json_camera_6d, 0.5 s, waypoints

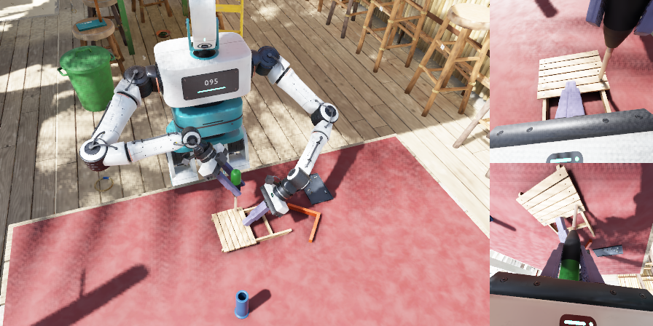R -21 90 1329, 60 67 43, 29 -69 67, 35. L 7 219 1383, -69 64 33, -32 -68 66, 0. Base. Camera 1186, 1 -69 -72
{"right": {"position": [-0.021, 0.090, 1.329], "rotation": [-0.747, 0.277, 0.604, 0.287, -0.686, 0.669], "gripper": 0.035}, "left": {"position": [0.007, 0.219, 1.383], "rotation": [-0.648, -0.356, -0.673, -0.315, -0.679, 0.663], "gripper": 0.000}, "base": [0.000, 0.000, 0.000]}

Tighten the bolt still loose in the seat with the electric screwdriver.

{"right": {"position": [-0.022, 0.095, 1.333], "rotation": [-0.747, 0.275, 0.605, 0.287, -0.688, 0.667], "gripper": 0.000}, "left": {"position": [0.009, 0.224, 1.393], "rotation": [-0.660, -0.341, -0.669, -0.312, -0.687, 0.657], "gripper": 0.004}, "base": [0.000, 0.000, 0.000]}
